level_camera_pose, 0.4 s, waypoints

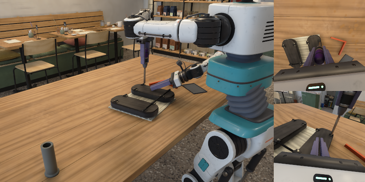R 94 506 1205, -88 44 17, 19 0 98, 7. L 46 369 1277, 0 100 0, 54 0 84, 32. Base. Camera 565, 0 40 92, 100 0 0
R524626551412544517519500598007 L512592569500600500554500584032 B500500500

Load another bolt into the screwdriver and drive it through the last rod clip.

R524628551413545517519500598009 L511594569500600501554500584000
